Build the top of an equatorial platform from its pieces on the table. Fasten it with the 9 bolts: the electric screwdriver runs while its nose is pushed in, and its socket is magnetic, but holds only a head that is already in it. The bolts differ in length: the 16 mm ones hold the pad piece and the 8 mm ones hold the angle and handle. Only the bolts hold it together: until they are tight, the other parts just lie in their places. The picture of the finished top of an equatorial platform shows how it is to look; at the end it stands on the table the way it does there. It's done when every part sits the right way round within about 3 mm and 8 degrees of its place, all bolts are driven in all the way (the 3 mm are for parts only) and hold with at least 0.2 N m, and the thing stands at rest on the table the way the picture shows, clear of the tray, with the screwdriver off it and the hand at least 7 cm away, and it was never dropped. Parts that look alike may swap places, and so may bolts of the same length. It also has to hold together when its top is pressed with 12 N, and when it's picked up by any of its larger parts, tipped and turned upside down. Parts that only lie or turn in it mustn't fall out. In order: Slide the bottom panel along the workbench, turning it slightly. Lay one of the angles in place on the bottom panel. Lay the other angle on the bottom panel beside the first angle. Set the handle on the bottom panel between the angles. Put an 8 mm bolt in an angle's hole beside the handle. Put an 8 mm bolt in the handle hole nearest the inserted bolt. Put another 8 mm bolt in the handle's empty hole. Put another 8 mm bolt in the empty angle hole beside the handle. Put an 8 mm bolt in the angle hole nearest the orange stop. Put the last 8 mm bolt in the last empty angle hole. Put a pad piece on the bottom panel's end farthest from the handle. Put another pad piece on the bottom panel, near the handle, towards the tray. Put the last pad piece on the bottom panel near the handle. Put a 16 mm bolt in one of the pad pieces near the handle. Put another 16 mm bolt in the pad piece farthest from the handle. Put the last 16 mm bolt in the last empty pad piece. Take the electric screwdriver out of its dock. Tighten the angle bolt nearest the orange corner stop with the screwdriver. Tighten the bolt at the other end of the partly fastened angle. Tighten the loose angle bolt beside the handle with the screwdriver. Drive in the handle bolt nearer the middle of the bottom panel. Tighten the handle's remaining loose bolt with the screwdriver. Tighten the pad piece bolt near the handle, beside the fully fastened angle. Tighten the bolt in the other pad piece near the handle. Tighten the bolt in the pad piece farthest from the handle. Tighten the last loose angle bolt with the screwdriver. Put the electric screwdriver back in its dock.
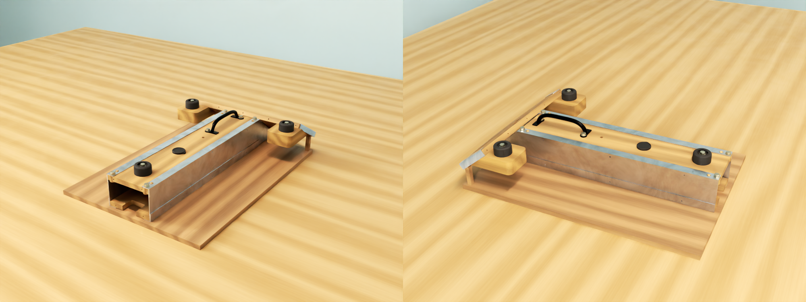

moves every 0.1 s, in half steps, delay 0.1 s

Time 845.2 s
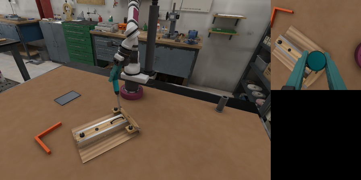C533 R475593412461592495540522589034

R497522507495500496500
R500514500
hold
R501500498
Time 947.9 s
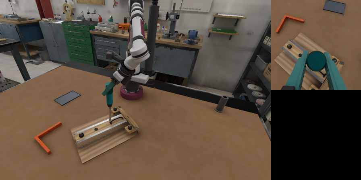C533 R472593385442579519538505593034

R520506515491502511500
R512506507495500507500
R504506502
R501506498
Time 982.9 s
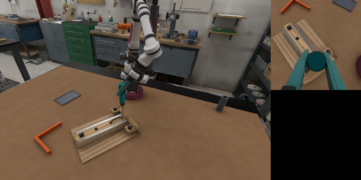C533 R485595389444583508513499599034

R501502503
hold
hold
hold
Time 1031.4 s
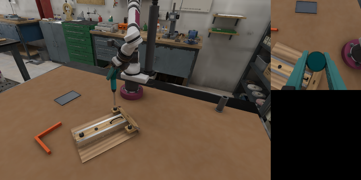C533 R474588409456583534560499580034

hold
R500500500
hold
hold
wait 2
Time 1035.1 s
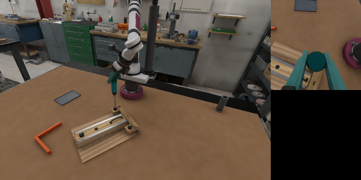C533 R474592409456583534560499580034

hold
hold
hold
hold
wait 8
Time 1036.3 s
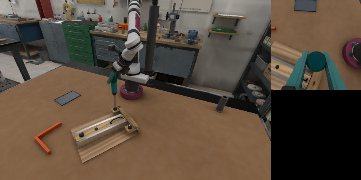C533 R474592409456583534560499580034

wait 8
R500500500
R500504500
R500510500
hold
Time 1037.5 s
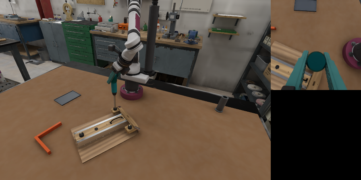C533 R474593409456583534560499580034

hold
hold
hold
hold
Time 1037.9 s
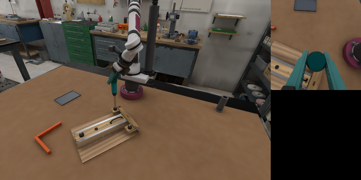C533 R474593409456583535560499580034

hold
hold
hold
R500506500
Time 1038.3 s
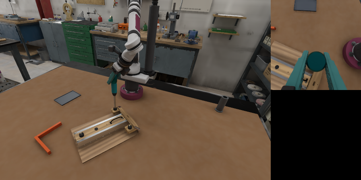C533 R474593409456583534560499580034

hold
R500506500
hold
hold
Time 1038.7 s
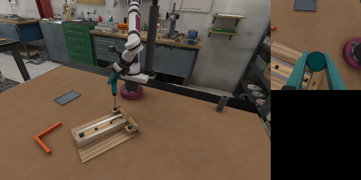C533 R474593409456583535560499580034

hold
hold
hold
hold
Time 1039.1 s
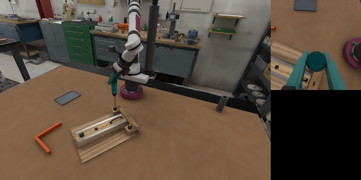C533 R474593409456583535560499580034

hold
R499506502
hold
R499506502
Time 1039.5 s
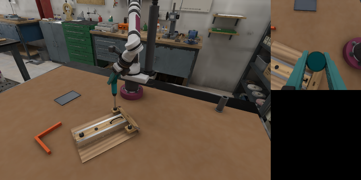C533 R474594409456583534560499580034

hold
hold
hold
hold
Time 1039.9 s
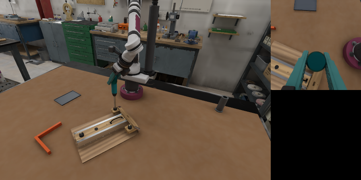C533 R474594409456583534560499580034

hold
hold
hold
R500506500
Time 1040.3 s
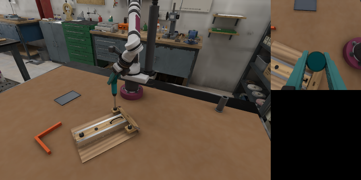C533 R474594409456583534560499580034

R500508500
hold
hold
hold
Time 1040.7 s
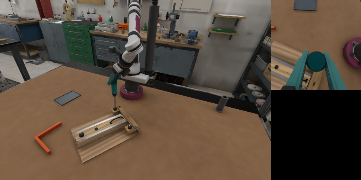C533 R474594409455583534560499580034

hold
hold
hold
hold
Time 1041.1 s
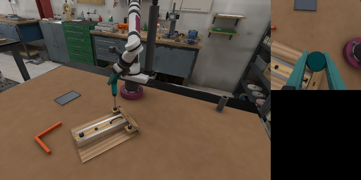C533 R474594409455583534560499580034

hold
hold
R500506500
hold
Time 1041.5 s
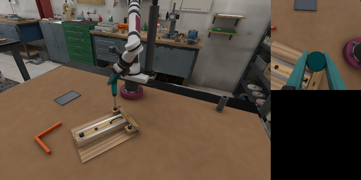C533 R474594409455583534560499580034

hold
hold
hold
R499506502
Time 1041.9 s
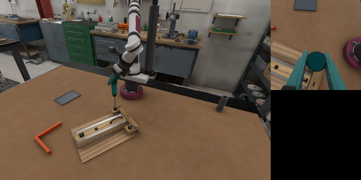C533 R474594409455583535560499580034

hold
hold
hold
hold
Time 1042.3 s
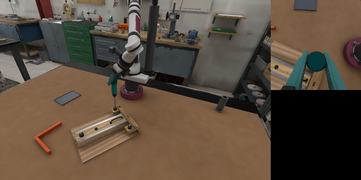C533 R474595409455583534560499580034

hold
R499500502
R497496501
hold
hold
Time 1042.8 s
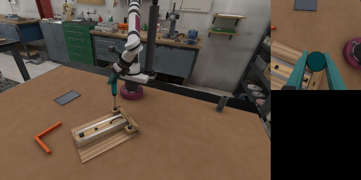C533 R474594409456583534560499580034

hold
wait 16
R500502500
R504502495503500503500
R510502491506500507500
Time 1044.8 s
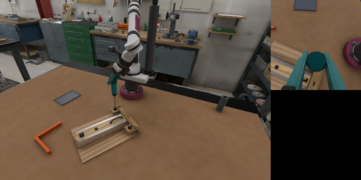C533 R474594409456583534560499580034

R518504484510500513500
R522504479513500516500
R526504474516500518500
R528504475515500517500
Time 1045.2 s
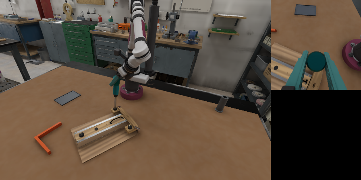C533 R477594406449576541561498579034

R526506479513500516500
R521506485509500510500
R513504490504500506500
R503502497
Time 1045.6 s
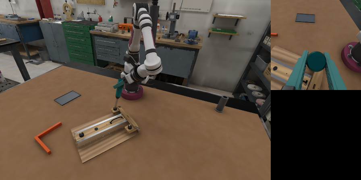C533 R483594402440563549561498579034

R494498504496498494500
R488496508493498491500
R491496507493500491500
R497496503
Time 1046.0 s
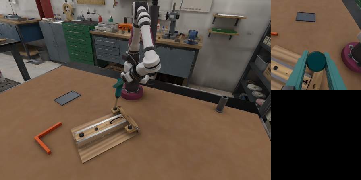C533 R481594403442567547561497579034

R502494501
R503492499
hold
hold
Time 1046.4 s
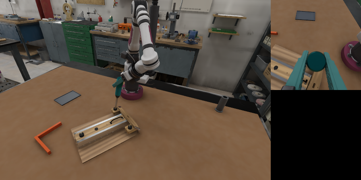C533 R481593403443568546561497579034

hold
hold
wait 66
R500496500
R500492500
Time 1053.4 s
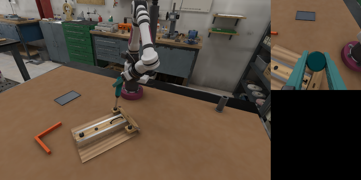C533 R481593403443568546561497579034

R499484502
R497472503
R495462496497504497500
R496456488492508492500
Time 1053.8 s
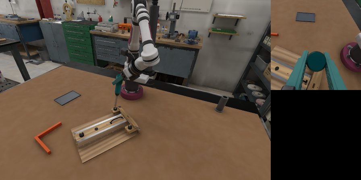C533 R481589403443569546561497579034

R507462468489514489500
R523478445485518483500
R535496428483520480500
R536506424479520478500
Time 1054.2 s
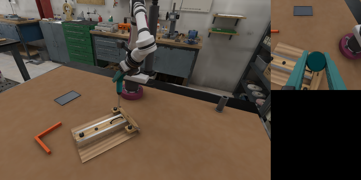C533 R484582394457578545569497572034

R536512430480520481500
R532516440483518484500
R525522456488512488500
R513528479492506492500
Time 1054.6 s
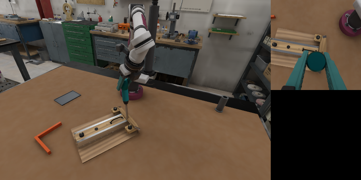C533 R491584382471587540577496563034

R505528493
R502520496
R501512498
hold
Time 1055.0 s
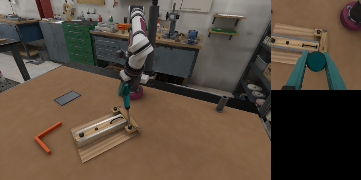C533 R492590379475589538579495561034

hold
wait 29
R501500498
R502504501
R502508501
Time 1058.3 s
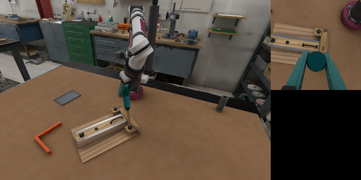C533 R492591379475589538579495561034

R502508501
R500508500
R500506500
hold
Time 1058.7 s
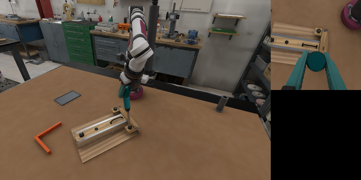C533 R492593379475589538579495561034

R503504499
hold
R500504500
hold
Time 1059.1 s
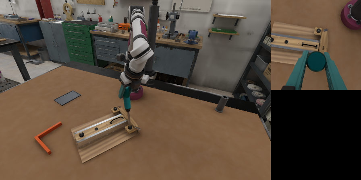C533 R493593379475589538579495561034

hold
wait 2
R500504500
R503508499
hold
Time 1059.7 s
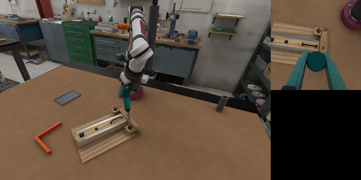C533 R493593379476589538579495561034

R501508498
hold
hold
hold
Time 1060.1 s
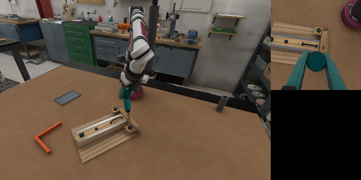C533 R493594379475589538579495562034

hold
R499502502
R499498502
R499496502
